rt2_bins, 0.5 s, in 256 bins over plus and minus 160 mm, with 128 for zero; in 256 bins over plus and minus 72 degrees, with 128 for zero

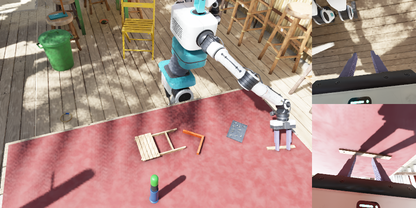R 321 -783 18, -14 -64 -76, 97 -23 0, 56. L 371 280 169, 0 0 -100, 0 100 0, 49. Base. Camera -644 -1285 1186, 23 66 -72, 95 -31 1

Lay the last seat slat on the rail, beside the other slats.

0 135 160 128 128 128 128 143 128 128 128 128 128 128 157 128 128 128
